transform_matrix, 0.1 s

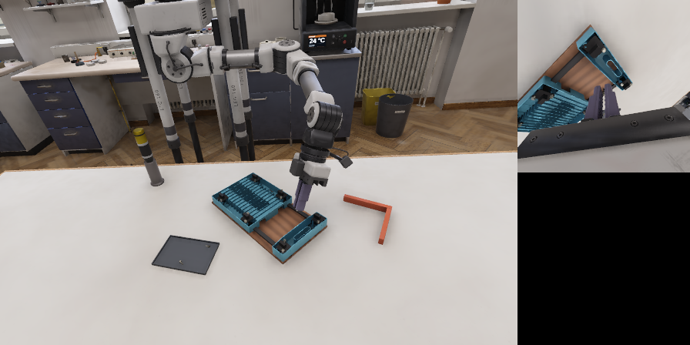R 665 377 90, 34 -27 -90, 91 34 24, 6. Base. Camera 1190 343 573, -81 -9 -58, -6 99 -8
matrix: -0.246 0.909 0.337 0.665 0.898 0.345 -0.275 0.377 -0.366 0.235 -0.900 0.090; gripper: 0.006
base: 0.000 0.000 0.000

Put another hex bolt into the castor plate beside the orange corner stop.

matrix: -0.463 0.839 0.286 0.652 0.787 0.537 -0.304 0.412 -0.408 0.085 -0.909 0.084; gripper: 0.000
